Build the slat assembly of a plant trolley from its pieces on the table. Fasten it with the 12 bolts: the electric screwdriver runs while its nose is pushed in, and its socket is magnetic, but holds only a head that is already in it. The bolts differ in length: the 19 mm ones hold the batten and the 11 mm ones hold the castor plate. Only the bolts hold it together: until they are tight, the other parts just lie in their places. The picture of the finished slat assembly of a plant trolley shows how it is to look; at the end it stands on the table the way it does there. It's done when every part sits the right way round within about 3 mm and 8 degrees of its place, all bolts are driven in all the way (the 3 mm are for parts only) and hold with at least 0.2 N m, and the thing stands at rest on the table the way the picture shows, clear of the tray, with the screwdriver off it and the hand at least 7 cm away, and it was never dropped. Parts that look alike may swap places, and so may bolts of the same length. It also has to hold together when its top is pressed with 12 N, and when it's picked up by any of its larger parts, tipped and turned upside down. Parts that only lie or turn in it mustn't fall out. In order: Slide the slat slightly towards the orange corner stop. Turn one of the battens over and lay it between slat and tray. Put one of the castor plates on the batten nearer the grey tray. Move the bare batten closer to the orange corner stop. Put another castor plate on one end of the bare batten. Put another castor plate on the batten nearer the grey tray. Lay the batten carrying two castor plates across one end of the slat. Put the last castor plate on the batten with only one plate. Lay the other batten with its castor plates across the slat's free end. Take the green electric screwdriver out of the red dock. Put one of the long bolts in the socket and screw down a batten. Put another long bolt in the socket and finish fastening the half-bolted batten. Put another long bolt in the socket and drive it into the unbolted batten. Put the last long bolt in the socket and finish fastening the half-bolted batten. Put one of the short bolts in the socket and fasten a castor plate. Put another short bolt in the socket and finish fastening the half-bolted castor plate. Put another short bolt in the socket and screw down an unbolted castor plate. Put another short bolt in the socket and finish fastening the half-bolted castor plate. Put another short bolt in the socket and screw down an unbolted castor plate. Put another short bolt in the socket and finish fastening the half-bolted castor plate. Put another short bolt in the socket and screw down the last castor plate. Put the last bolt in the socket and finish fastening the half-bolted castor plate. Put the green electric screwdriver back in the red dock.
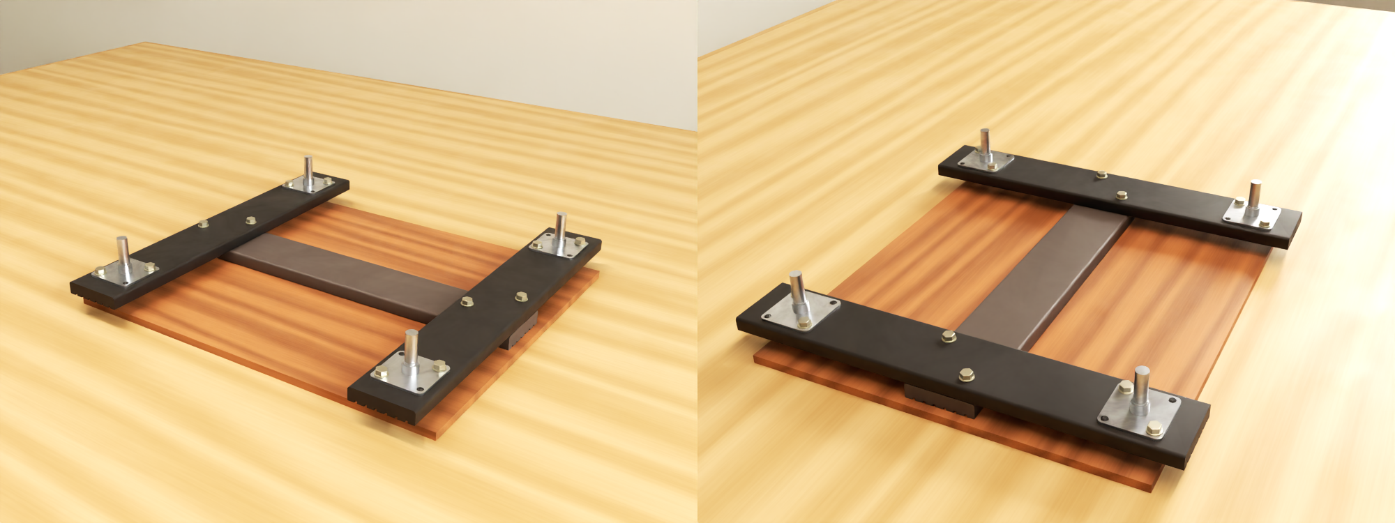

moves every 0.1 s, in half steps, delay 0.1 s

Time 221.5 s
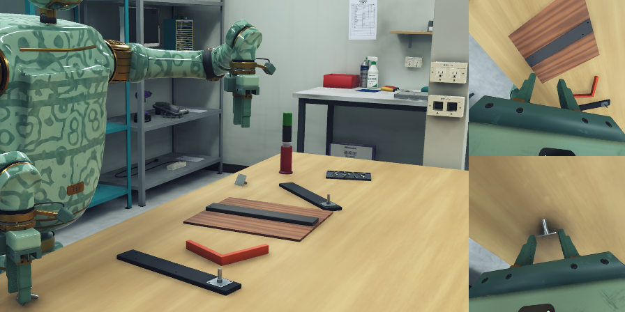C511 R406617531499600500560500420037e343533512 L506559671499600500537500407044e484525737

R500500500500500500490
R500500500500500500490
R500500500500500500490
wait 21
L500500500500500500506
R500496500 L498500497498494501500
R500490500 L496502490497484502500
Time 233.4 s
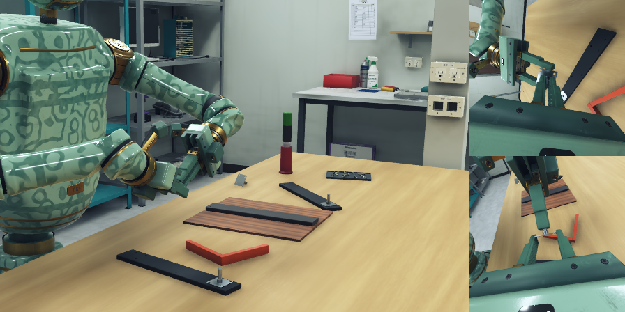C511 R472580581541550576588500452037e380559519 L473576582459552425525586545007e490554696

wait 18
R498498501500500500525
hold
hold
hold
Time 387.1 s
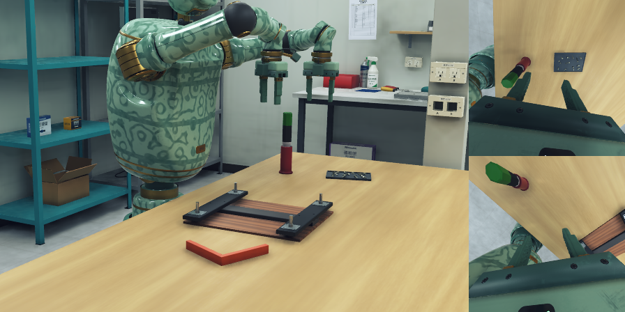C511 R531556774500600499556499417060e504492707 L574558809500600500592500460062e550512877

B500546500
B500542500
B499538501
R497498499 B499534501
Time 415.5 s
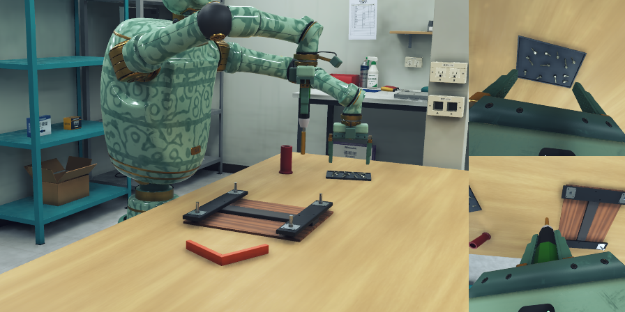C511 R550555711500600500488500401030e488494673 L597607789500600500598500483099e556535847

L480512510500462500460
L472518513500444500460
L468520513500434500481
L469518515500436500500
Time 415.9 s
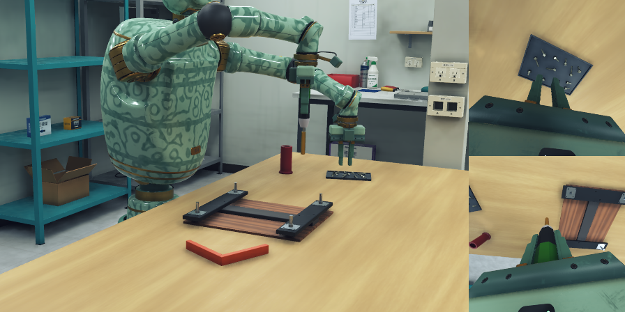C511 R550555711500600500488500401030e488494673 L594610790500600500600500508019e555535849

L474512512498450501500
L482508509498466501500
L490504504500482500500
hold
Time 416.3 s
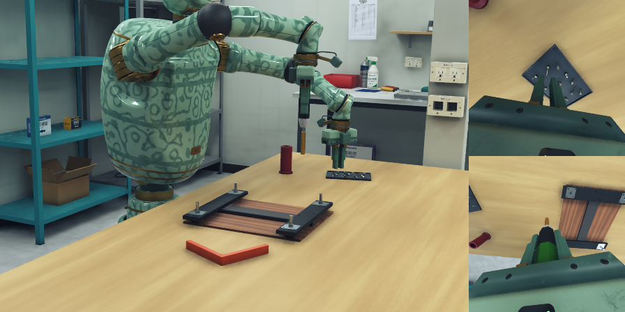C511 R550555711500600500488500401030e488494673 L589613793500600499590500544012e554535853

hold
hold
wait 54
L499500503500498500500
L499504506500496500500
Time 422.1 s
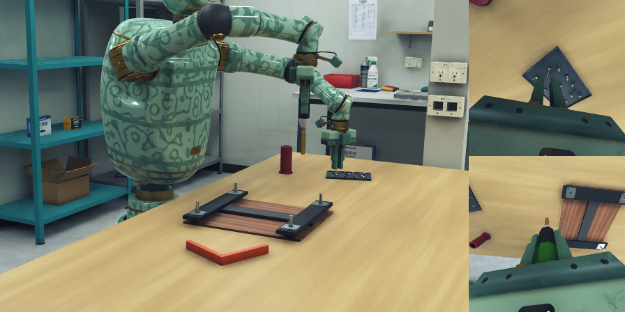C511 R550555711500600500488500401030e488494673 L588613793500600500589500546012e554536853

L498508508500494500500
L497510507
L498510504
L497510502
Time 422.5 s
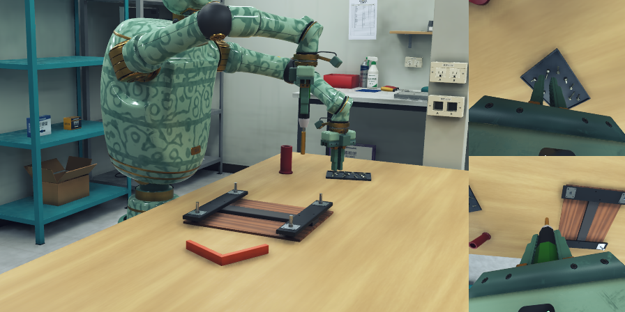C511 R550555711500600500488500401030e488494673 L588615794500600500587500549012e553536854

L497512499
L497510499
L498508501
L498508501
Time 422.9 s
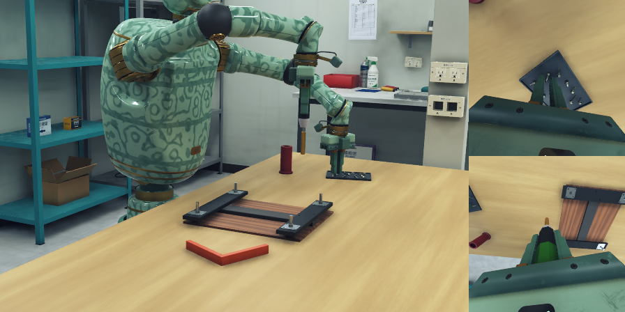C511 R550555711500600500488500401030e488494673 L588617794500600500587500549012e553537853

L498508501
L500506500
L500504500
L498498501
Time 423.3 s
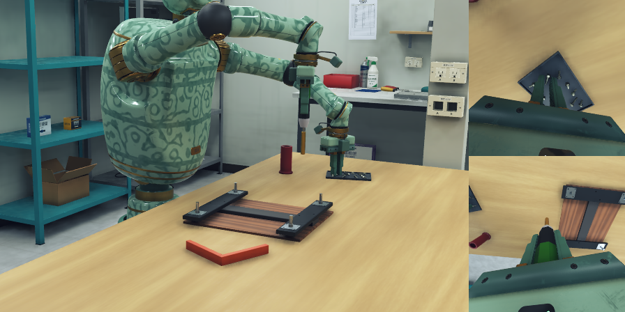C511 R550555711500600500488500401030e488494673 L588619794500600500587500549012e553538853

hold
hold
hold
hold
hold
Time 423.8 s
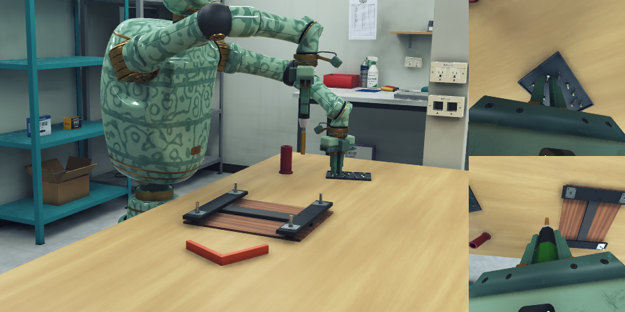C511 R551555711500600500488500401030e488494673 L588619794500600500587500549012e553538853

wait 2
L500498500500500500495
hold
L499500498500500500497
hold
L498500501
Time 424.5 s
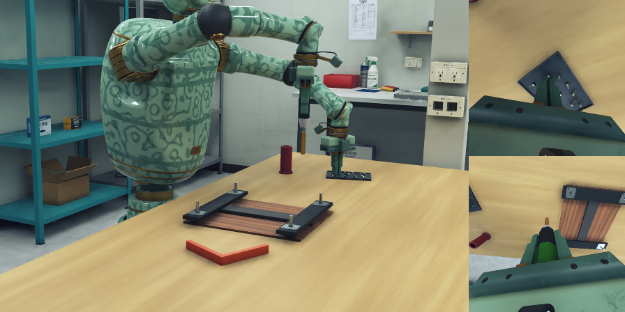C511 R550555711500600500488500401030e488494673 L588619794500600500587500549003e553538853

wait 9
L498498501
R499498503 L498494501
R500502504 L499486498
R503508505 L497476492496506498500
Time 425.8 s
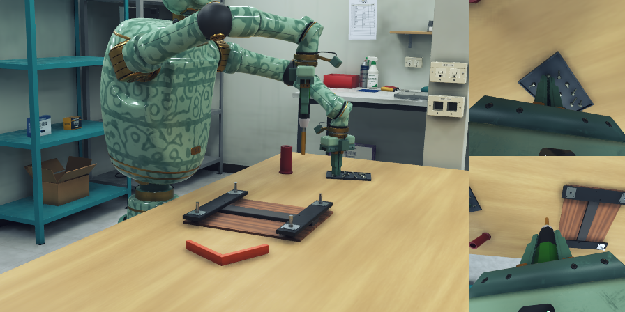C511 R551555711500600500488500401030e488494673 L588619794500600500587500549003e553538853

R503514505500498500500 L493472485494516494500
R502518506 L487472468490532488500
R500518504 L480476449486548481500
R498512501 L474482432480564472500
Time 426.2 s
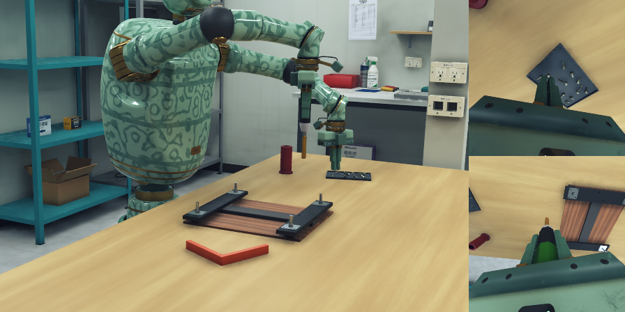C511 R551559712500600500489500401030e490496674 L586613789506600494594497534003e553536855

R498506501 L468486423480574465500
R498502501 L463486419483580458500
L461484416485580453500
L461486418489578448500
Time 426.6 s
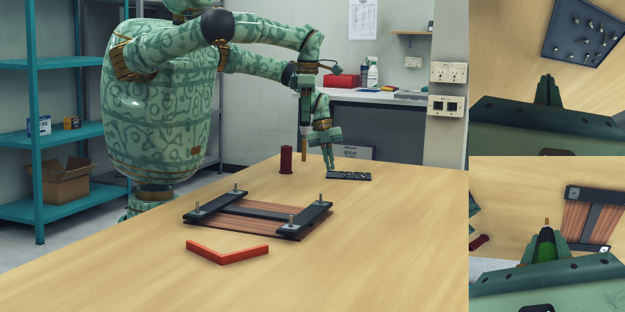C511 R551561712500600500489500401030e490497674 L580610774522594474595473484003e551539856

L462488420491574444500
L462488417495572439500e502526477
L462486417497568436500
L461484416501564431500
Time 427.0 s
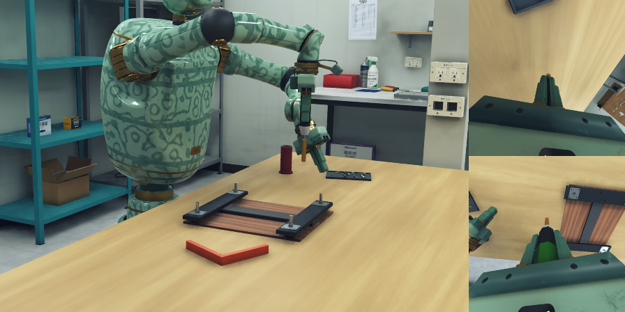C511 R551561712500600500489500401030e490497674 L572608757539579453556439444003e551544853

L463484419505558429500
L460484421507554425500
L460484421509550421500
L460484421513544419500e500534429
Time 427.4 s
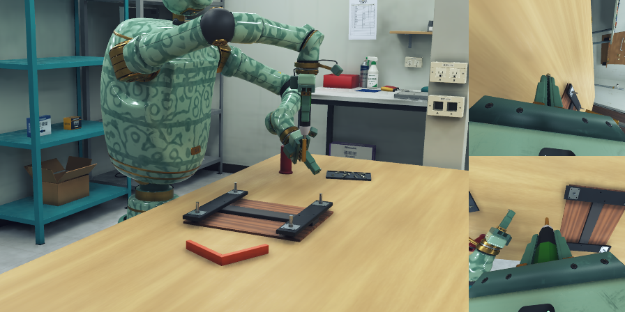C511 R551561712500600500489500401030e490497674 L564605740552558437494429430003e552552844

L460482421514538418500
L460480421515532415500
L459480424517526414500e492526408
L461482430515520419500
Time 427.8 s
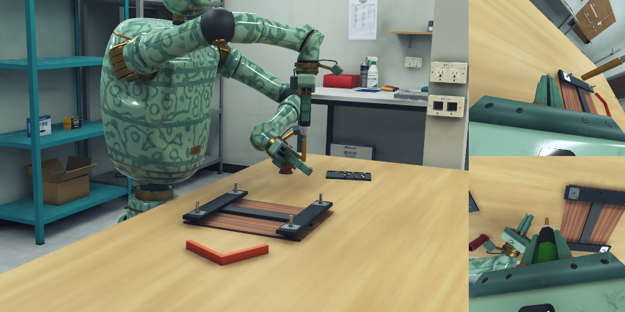C511 R551561712500600500489500401030e490497674 L556601724561531427440458432003e551559829

L464484440515514429500
L473490458510508449500
L483492473506504468500
L493496488503502486500
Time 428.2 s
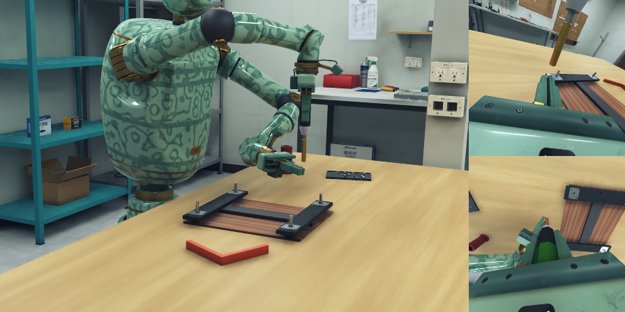C511 R551561712500600500489500401030e490497674 L550598713563509423423496437003e548563813

L496498498502502496500
hold
hold
hold
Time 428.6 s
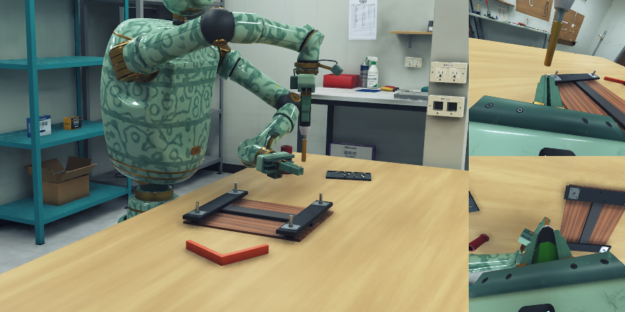C511 R551561712500600500489500401030e490497674 L549598712562508422422500437003e548563811

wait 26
R497498499
R491504501
R485510502
R488510503501500502500
R494508502
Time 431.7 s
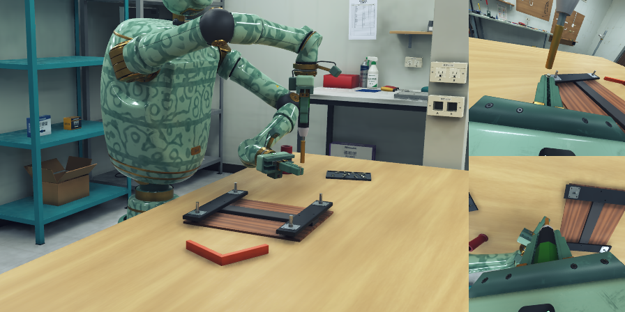C511 R550562712500600500489500401030e490497673 L549598712562508422422500437003e548563811

R497504499
R498504501
R498502501
R498504501
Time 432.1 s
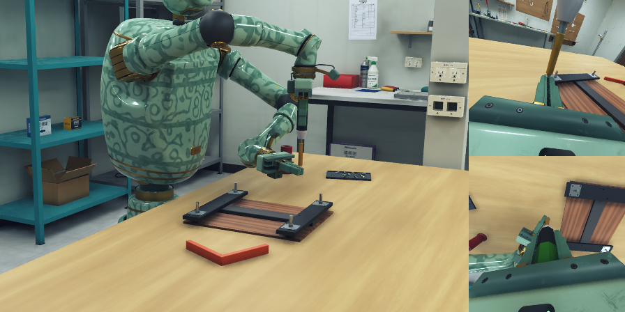C511 R549564712499600500489500401030e490498672 L550598712562508422422500437003e548563811

R498504501
R498506501
R498506501
R498508501 L500496500499500498500
